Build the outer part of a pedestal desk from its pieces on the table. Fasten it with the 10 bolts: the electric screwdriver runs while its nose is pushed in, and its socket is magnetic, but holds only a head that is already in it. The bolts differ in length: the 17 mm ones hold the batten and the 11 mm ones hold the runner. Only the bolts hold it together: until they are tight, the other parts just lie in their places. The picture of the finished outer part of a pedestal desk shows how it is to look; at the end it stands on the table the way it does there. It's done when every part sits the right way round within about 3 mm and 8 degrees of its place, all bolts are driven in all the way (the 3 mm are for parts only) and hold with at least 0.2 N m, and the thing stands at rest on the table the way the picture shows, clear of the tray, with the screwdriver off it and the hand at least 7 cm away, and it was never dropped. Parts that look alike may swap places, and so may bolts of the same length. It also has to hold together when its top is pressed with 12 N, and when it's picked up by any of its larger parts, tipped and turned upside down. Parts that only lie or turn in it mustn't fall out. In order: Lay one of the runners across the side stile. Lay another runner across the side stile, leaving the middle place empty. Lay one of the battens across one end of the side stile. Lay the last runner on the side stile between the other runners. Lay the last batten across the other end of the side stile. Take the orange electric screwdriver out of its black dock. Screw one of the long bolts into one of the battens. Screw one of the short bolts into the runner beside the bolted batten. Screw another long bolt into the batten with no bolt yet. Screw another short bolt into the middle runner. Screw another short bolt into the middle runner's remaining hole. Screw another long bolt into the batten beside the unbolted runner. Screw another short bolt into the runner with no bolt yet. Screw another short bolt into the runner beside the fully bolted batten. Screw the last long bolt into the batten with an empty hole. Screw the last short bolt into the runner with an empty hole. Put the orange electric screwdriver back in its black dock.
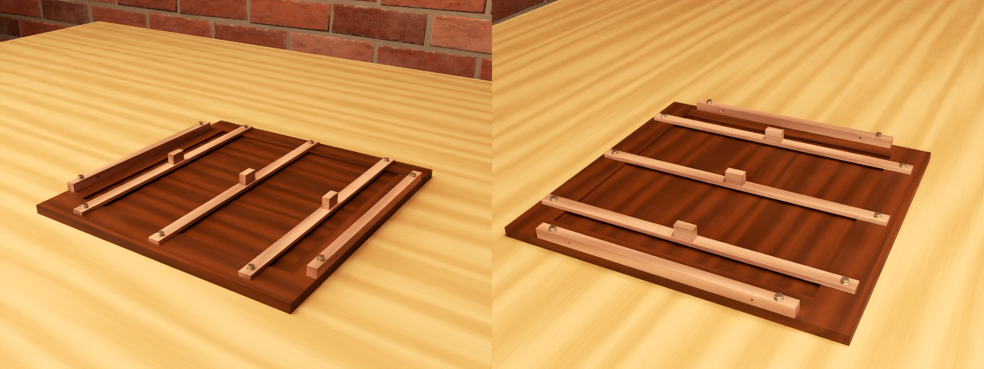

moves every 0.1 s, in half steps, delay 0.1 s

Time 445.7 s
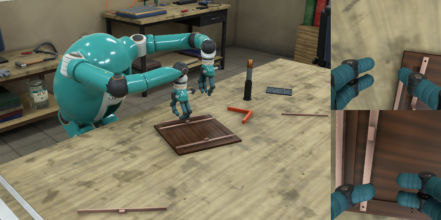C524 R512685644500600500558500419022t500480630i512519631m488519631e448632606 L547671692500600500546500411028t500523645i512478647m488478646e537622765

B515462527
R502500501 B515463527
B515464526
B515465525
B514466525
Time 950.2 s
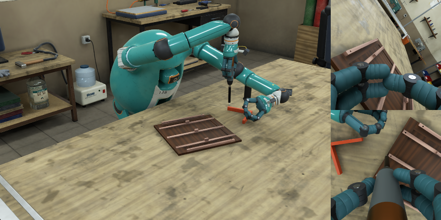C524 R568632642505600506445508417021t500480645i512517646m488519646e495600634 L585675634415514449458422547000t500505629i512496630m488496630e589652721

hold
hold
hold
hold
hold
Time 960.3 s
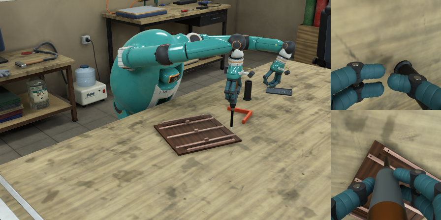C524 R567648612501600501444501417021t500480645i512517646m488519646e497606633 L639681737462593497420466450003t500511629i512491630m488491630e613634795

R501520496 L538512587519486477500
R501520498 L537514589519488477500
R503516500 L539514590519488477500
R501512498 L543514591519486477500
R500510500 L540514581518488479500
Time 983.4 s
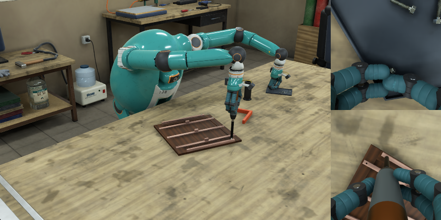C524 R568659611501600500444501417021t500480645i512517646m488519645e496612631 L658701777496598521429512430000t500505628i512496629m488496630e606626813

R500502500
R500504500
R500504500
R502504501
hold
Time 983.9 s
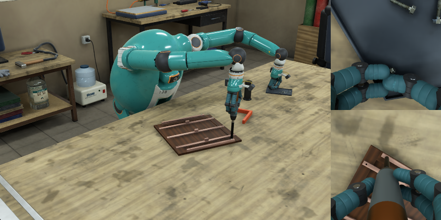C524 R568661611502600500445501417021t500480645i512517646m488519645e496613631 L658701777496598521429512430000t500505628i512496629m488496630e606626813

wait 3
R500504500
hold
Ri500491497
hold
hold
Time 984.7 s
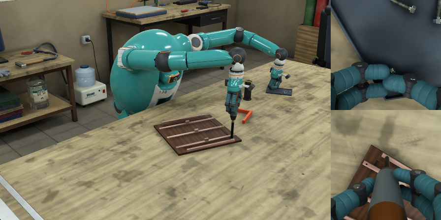C524 R568661611502600500445501417020t500480645i512517646m488519645e496613631 L658701777496598521429512430000t500505628i512496629m488496630e607626813

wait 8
R501502498
R501498498
R500496500
R500496500
R501496498
R503500500
R502502501
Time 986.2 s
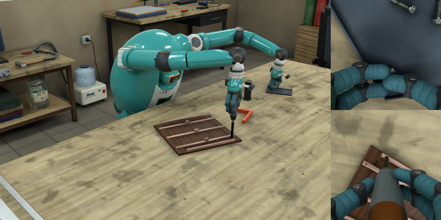C524 R568660611501600500445501417021t500480645i512517646m488519645e497612631 L658701777496598521429512430000t500505628i512496629m488496630e606626813

R500504500
hold
R500504500
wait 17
R500502500
R500498500
R502496501
hold
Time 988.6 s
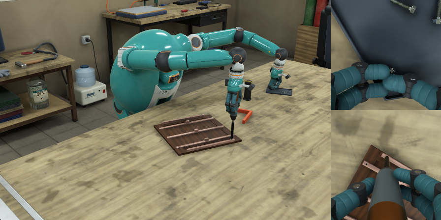C524 R568660611501600500444500417021t500480645i512517646m488519645e497612631 L658701777496598521429512430000t500505628i512496629m488496630e606626813

R502500501
R502502501
R502504501
R503506500
hold
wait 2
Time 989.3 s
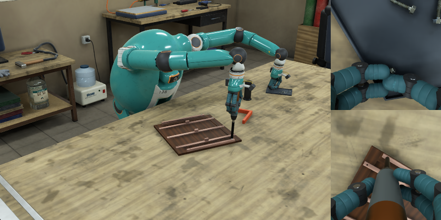C524 R569660611501600500445501417021t500480645i512517646m488519645e497613632 L658701777496598521429512430000t500505628i512496629m488496630e607626813

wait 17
R500504500
R497500500
R497498500
R499498502
R502498501
R502500501
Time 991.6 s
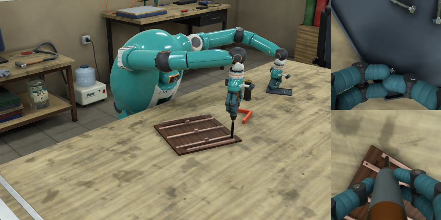C524 R568660611501600500445500417021t500480645i512517646m488519645e497612631 L658701777496598521429512430000t500505628i512496629m488496630e606626813

R502502501
R502504501
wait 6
R500506500t500519492i500488496m500483494
R500508500t500521491i500486495m500482493
R500510500
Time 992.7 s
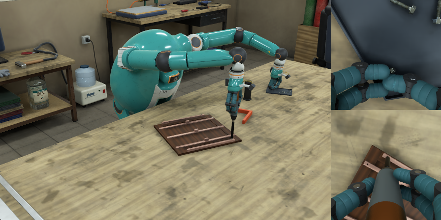C524 R569660611501600500445500417020t500480645i512517646m488519645e497613631 L658701777496598521429512430000t500505628i512496629m488496630e606626813

hold
R500510500t500521490
hold
R500510500
R500512497
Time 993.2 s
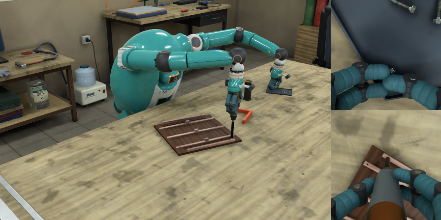C524 R569661612502600499445500417020t500481645i512517646m488519645e497613631 L658701777496598521429512430000t500505628i512496629m488496630e607626813

hold
hold
R503512500
hold
hold
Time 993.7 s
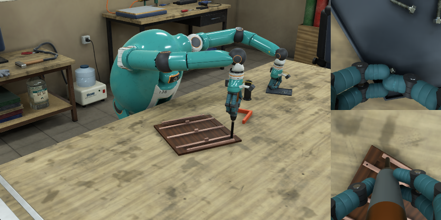C524 R569661611501600500445500417020t500481645i512517646m488519645e497613631 L658701777496598521429512430000t500505628i512496629m488496630e607626813

R500512500
hold
hold
L500506500
hold
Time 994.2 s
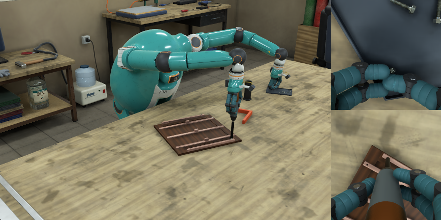C524 R569662612501600499445500417020t500481645i512517646m488519645e497613631 L658701777496598521429512430000t500505628i512496629m488496630e607626813

hold
hold
R501512498
L500498500
L498490499
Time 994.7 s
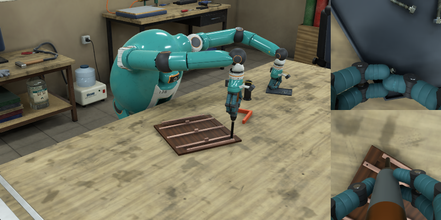C524 R569662611501600499445500417020t500481645i512517646m488519645e497613631 L658701777496598521429512430000t500505628i512496629m488496630e607626813

L499474494499500502500i500501500
L497458490498500503500
L490456476493504507500
L480466456489508512500
R500514500 L475474442485510514500
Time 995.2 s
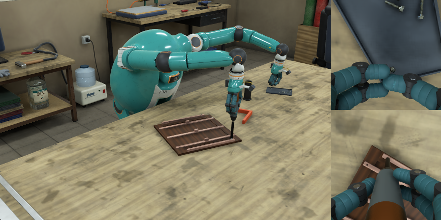C524 R569662611501600499445500417020t500481645i512517646m488519645e497613631 L656693774493598518428508431000t500506629i512496630m488496630e606624813

L475476432482512514500
L471476424481512516500
L468478418480514518500
L465478418479514519500
L464478420478514521500
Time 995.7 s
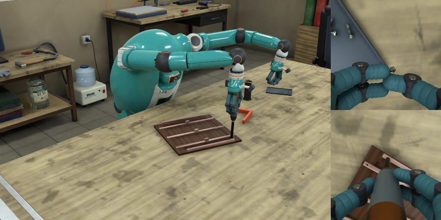C524 R569662612501600499445500417020t500481644i512517646m488519645e497613631 L648686755480598503421486440000t500506629i512496630m488496630e609628808

Rt500520491 L463478419476514520500
Ri500486494 L459480416477514518500
L455478416476514520500
L449478416474514518500
Ri500486495 L445482423473514517500
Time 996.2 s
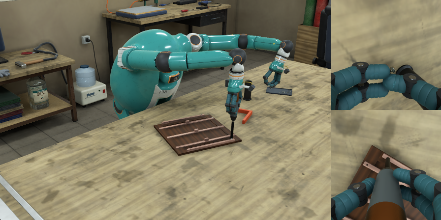C524 R569662612501600499445500417020t500481644i512516645m488519645e497613631 L636680732462591487419460457000t500506629i512496630m488496630e612634798

L441486428473514517500
L436488431473512517500
L431488438471510516500
L426490442469510515500
L423490446471510513500
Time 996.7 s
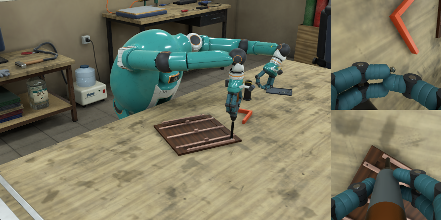C524 R569662612501600499445500417020t500481644i512517645m488519645e497613631 L621675714447580472422441478000t500506629i512496630m488496630e613641793

L422492451469510512500
L419494451469508512500
L417494455469508512500
L415494458469508512500
L416494459469508512500e490542497
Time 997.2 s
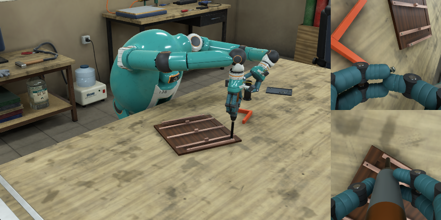C524 R569662612501600499445500417020t500481644i512517645m488519645e497613631 L596672699434561455430429506000t500506629i512496630m488496630e611651794

L420494457469508512500
L428494460473506510500
L441492465479506509500
L457494474485504507500
L470498483489502505500
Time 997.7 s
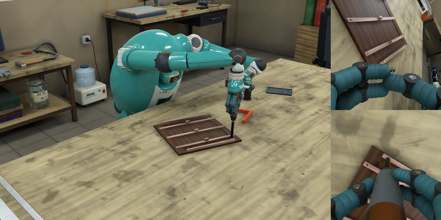C524 R569662612501600499445500417020t500481644i512517645m488519645e497613631 L575670688426541447438427529000t500505629i512496630m488496630e608662791

L484500491493502503500
L495500496
hold
hold
hold
